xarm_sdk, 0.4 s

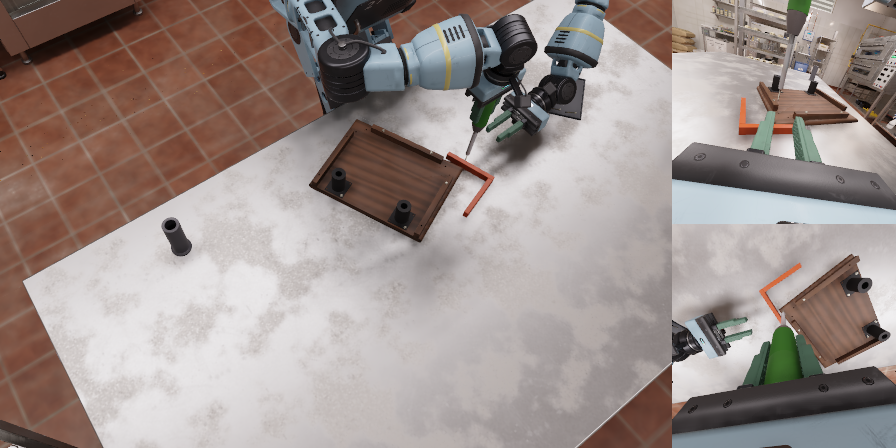R 520 -83 1005, -5 -1 -100, 2 -100 0, 33. L 505 24 843, 3 -100 -8, -100 -3 1, 26. Base. Camera 998 -805 1961, -39 28 -88, 57 82 1
right.set_servo_cartesian([520.4, -83.4, 1004.6, 179.7, 2.7, 0.9])
right.set_gripper_position(255)
left.set_servo_cartesian([505.5, 24.0, 843.3, 176.2, -85.3, -84.4])
left.set_gripper_position(200)
base.move(0.0, 0.0, 0.0)

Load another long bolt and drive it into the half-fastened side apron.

right.set_servo_cartesian([555.5, -169.7, 1001.0, 179.6, 2.8, 0.9])
right.set_gripper_position(0)
left.set_servo_cartesian([527.3, -52.3, 854.5, 175.4, -83.1, -78.9])
left.set_gripper_position(449)
base.move(-0.1, -0.1, 0.0)
